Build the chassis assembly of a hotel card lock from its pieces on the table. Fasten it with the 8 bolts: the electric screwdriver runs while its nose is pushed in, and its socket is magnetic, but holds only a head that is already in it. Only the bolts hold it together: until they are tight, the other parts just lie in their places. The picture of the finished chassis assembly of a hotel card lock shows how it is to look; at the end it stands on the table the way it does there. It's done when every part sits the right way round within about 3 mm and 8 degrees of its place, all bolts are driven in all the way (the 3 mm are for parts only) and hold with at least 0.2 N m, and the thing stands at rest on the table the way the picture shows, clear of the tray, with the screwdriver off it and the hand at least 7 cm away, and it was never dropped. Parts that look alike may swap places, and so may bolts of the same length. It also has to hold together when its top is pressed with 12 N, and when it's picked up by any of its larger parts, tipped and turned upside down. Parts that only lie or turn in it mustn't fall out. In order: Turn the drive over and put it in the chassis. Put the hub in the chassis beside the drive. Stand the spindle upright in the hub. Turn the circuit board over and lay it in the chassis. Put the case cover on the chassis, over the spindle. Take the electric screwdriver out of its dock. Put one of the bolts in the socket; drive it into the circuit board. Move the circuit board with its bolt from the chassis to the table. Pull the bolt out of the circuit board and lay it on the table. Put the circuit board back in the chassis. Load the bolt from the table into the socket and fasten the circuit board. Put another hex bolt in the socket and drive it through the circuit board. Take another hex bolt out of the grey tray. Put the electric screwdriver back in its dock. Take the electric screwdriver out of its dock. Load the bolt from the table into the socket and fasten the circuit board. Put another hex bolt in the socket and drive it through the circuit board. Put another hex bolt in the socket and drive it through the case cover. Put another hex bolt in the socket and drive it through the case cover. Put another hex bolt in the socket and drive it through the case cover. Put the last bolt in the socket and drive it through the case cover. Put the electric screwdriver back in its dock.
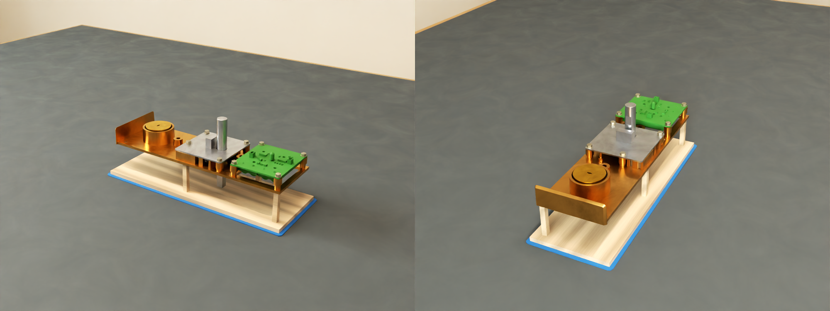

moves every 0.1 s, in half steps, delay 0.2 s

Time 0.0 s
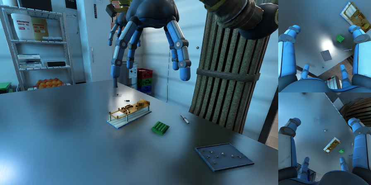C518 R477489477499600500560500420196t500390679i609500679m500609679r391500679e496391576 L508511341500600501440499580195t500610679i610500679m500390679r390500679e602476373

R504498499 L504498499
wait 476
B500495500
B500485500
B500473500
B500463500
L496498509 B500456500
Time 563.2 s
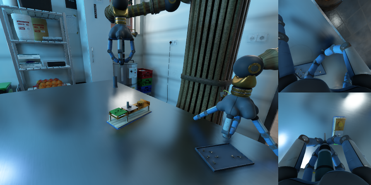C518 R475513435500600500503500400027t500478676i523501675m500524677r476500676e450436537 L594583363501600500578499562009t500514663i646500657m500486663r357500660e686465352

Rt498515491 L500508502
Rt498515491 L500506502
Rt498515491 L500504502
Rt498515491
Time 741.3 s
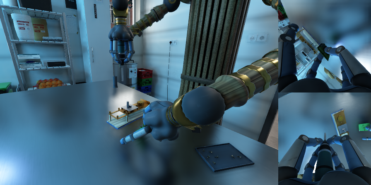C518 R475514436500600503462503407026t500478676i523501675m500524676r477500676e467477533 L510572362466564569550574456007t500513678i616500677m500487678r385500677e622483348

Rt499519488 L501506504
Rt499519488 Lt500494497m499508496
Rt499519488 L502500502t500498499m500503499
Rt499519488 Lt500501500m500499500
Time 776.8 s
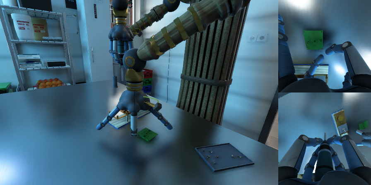C518 R475514437500600503462503407026t500478676i523500675m500524676r477500676e467477533 L496578365499600500502500400014t500517663i646500657m500483663r356500660e581450342

Rt499519488
Rt499519488
Rt499519488
Rt499519488
Rt499519488
Rt499519488
Rt499519488
Rt499519488i468502478r534502476
Rt499519488
Rt499519488
Rt499519488m500463473
Rt499519488
Rt499519488
Rt499519488
Rt499519488
Rt499519488
Rt499519488
Rt499519488
Rt499519488
Rt499519488
Rt499519488r534503476
Rt499519488
Rt499519488i468502477
Rt499519488
Rt499519488
Rt499519488
Rt499519488
Rt499519488
Rt499519488
Rt499519488
Rt499519488
Rt499519488
Rt499519488
Rt499519488
Rt499519488
Rt499519488
Rt499519488
Rt499519488
Rt499519488
Rt499519488
Rt499519488
Rt499519488
Rt499519488
Rt499519488
Rt499519488
Rt499519488
Rt499519488
Rt499519488
Rt499519488
Rt499519488
Rt499519488
Rt499519488
Rt499519488
Rt499519488
Rt499519488
Rt499519488
Rt499519488
Rt499519488
Rt499519488
Rt499519488
Rt499519488
Rt499519488
Rt499519488
Rt499519488
Rt499519488
Rt499519488
Rt499519488
Rt499519488
Rt499519488
Rt499519488
Rt499519488
Rt499519488
Rt499519488
Rt499519488
Rt499519488i468501478
Rt499519488 L504500501
Rt499519488 L508502500
Rt499519488 L513504502
Rt499519488 L516504501
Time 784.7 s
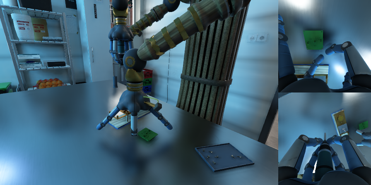C518 R475514437500600503462503407026t500478676i523500675m501524676r477500676e467477533 L497579365499600500502500400014t500517663i646500657m500483663r356500660e581450342

Rt499519488 L516506501
Rt499519488 L510510500
Rt499519488 L504510501
Rt499519488 L500506502
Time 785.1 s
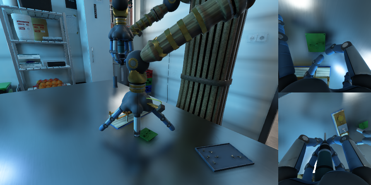C518 R475514437500600503462503407026t500478676i523500675m501524676r477500676e467477533 L499580365499600500502500400014t500517663i646500657m500483663r356500660e583451342

Rt499519488 L500502502
Rt499519487 L502500502
Rt499519487
Rt499519488
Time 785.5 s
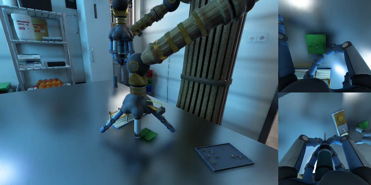C518 R475514437500600503462503407026t500478676i523500675m501524676r477500676e467477533 L499582365499600500502500400014t500517663i646500657m500483663r356500660e583452342

Rt499519488
Rt499519488
Rt499519488
Rt499519488
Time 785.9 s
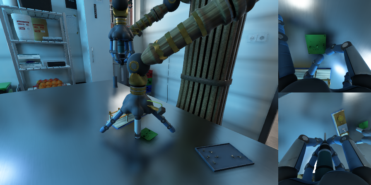C518 R475514437500600503462503407026t500478676i523500675m501524676r477500676e467477533 L499582365499600500502500400014t500517663i646500657m500483663r356500660e583452342

Rt499519488
Rt499519488
Rt499519488
Rt499519488m499463473
Rt499519488
Rt499519488
Rt499519488
Rt499519488
Rt499519488
Rt499519488
Rt499519488
Rt499519488
Rt499519488
Rt499519488i468502477 Lt500499500m500502500r498500498
Rt499519488 Lt500495500m500505500
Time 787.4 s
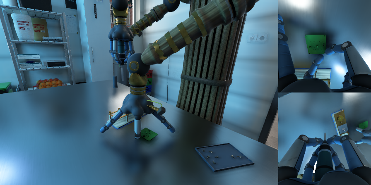C518 R475514437500600503462503407026t500478676i523500675m500524676r477500676e467477533 L499582365499600500502500400014t500517663i646500657m500483663r356500660e583452342

Rt499519488
Rt499519488 Lt500495500m500500499
Rt499519488 Lt500495500m500498499
Rt499519488 Lt500500499i499500501m500503498
